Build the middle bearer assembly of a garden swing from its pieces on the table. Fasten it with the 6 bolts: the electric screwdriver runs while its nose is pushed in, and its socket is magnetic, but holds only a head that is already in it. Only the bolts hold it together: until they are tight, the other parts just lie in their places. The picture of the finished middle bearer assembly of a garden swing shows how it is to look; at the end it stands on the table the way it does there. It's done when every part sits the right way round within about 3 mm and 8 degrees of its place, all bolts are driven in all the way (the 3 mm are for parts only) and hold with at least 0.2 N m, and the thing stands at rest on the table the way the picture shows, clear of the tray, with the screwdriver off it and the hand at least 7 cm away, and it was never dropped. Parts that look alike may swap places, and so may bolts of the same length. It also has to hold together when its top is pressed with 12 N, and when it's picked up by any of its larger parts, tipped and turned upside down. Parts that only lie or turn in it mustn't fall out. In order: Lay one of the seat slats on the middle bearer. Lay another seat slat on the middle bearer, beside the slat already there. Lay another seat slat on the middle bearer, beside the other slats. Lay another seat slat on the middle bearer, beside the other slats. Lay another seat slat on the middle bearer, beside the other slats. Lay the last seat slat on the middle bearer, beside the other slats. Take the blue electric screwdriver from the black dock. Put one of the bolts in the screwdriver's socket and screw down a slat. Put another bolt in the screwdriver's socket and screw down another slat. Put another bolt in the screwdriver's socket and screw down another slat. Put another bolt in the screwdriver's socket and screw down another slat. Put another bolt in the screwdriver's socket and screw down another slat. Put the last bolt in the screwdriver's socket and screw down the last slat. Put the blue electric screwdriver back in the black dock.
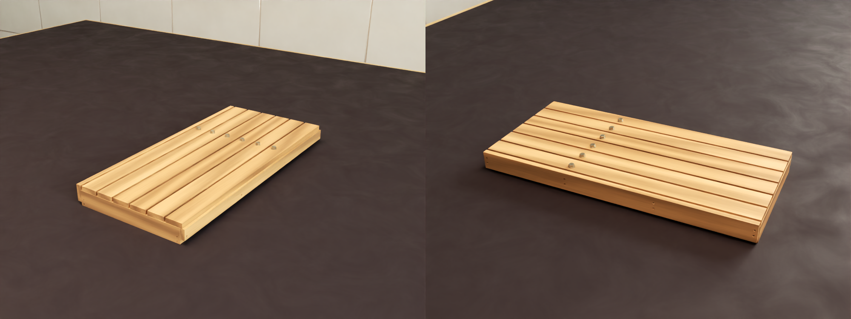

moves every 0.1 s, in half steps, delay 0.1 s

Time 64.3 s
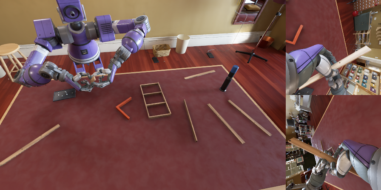C547 R434632399593495537527576441007t516531607i518562608m506545563r490543556e321649422 L437627394411495455475422558018t515472625i524439626m507438626r490460566e499598500

Rt501509495 Lt501488497i499506498m499503498r500500497
Lt501490497m500504498
Li499507498m500505498r500500497
Lr500500497
hold
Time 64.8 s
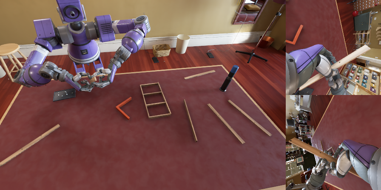C547 R434632399593495537527576441007t517531607i518562608m506545563r490543556e321649422 L437627394411495455475422558016t515470624i524439625m506438625r490460562e499598500

Lt500490498m500504499r500500497
hold
Rt500506497i501493496 Lt501487497i499508498m500505498r500499497
Rt500501499i500498499 Lt502482494i498510497m500508497
Rt500499500i500501500 Lr500499498
Rt500498500i500502500 Lt502481494i498511496m499509497r500499499
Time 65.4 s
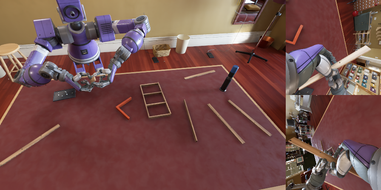C547 R434632399593495537527576441007t517531607i518562608m506545563r490543556e321649422 L437627394411495455475422558016t515470624i524440626m507439625r490459557e499598500

Rt500497500i500502500 Lr500499499
Rt500497500i500503500 Lm499509496r500499499
Rt500496500i499505500m500499503r500499502
Rm500499506r500499505
